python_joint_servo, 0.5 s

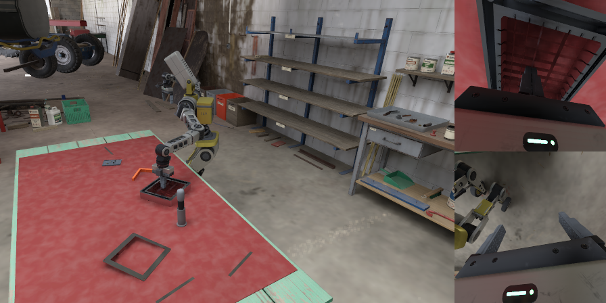R joints 136 84 -110 126 -71 107 -1, 300 -340 239, 0 0 -100, 71 -71 0, 110. L joints 109 121 -105 65 -99 84 -166, 73 743 46, 3 5 -100, -93 36 -1, 0. Torso joints 329. Base. Camera -336 2150 894, 4 -91 -40, -100 -6 3
right.servo_j([2.370, 1.461, -1.924, 2.191, -1.236, 1.876, -0.021])
right.gripper.move(0.110)
left.servo_j([1.897, 2.119, -1.832, 1.127, -1.736, 1.461, -2.900])
left.gripper.move(0.000)
torso.move(0.329)
base.move(0.000, 0.000, 0.000)

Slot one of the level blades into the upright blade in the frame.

right.servo_j([2.370, 1.460, -1.924, 2.191, -1.235, 1.876, -0.020])
left.servo_j([1.917, 2.066, -1.883, 1.030, -1.696, 1.482, -2.937])
